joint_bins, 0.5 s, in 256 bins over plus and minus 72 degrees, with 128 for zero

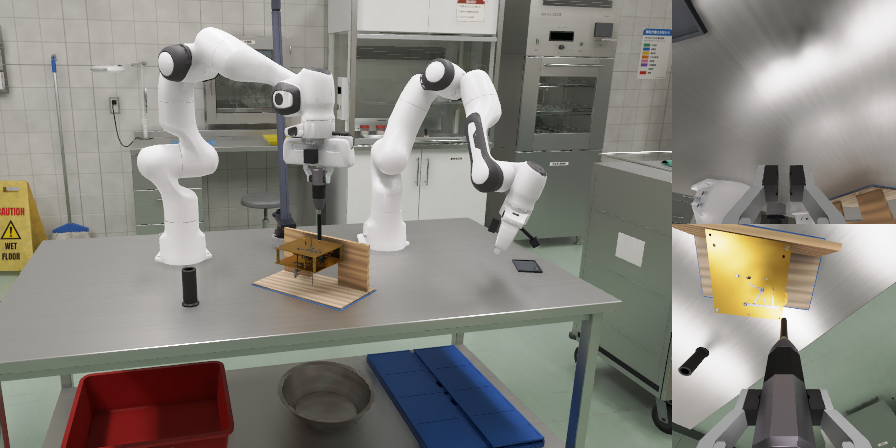R joints 11 4 28 111 -2 63 -98, 514 1 353, 2 1 -100, 66 75 3, 33. L joints -80 24 45 133 -15 49 34, 439 600 93, -21 -26 -94, 84 -54 -4, 8. Camera 2079 -364 663, -93 25 -26, 25 97 2

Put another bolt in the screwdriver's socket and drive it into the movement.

127 130 127 130 126 126 128 0 128 137 109 122 107 104 130 29
